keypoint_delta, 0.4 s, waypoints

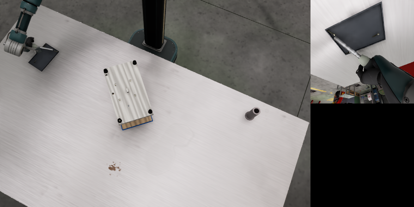R -683 1245 786, -3 27 96, -30 91 -27, 0, tips 35 64 102, 20 38 67, 5 37 67, -10 33 63, -22 32 59. Base. Camera 1310, 1 95 31, 100 -1 0

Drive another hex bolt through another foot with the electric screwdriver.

R497508502507502500507502500t500501499i501506491m500508493r499509493l500510488 B500500500
